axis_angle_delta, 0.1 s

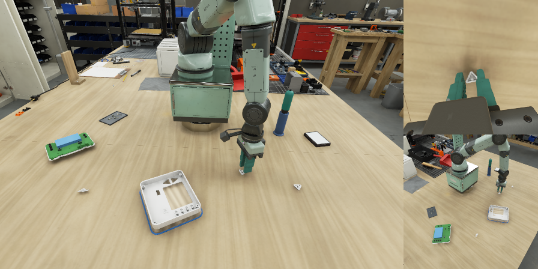R 341 170 30, 0 0 -100, 95 30 0, 21. Camera 887 24 534, -82 -2 -57, -4 100 2

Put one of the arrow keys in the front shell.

position: 0.1 0.1 -1.1; rotation: 0.07 0.82 -0.57 0.9; gripper: 1.5
